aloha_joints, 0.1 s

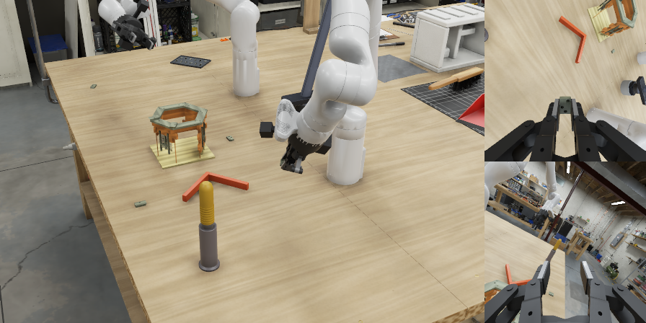R joints -38 57 -57 104 -62 54 166, 509 -52 344, 0 100 0, 86 0 51, 44. L joints -46 28 7 101 -24 83 91, 335 494 213, 0 -58 -81, -47 -72 52, 15. Camera 864 1395 827, -36 -78 -51, -91 42 0
[-0.810, 0.481, 0.124, 1.763, -0.414, 1.443, 1.595, 0.18, -0.658, 0.995, -0.995, 1.818, -1.087, 0.940, 2.899, 0.52]

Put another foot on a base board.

[-0.775, 0.483, 0.079, 1.776, -0.497, 1.500, 1.546, 0.00, -0.659, 0.995, -0.995, 1.819, -1.087, 0.939, 2.899, 0.52]
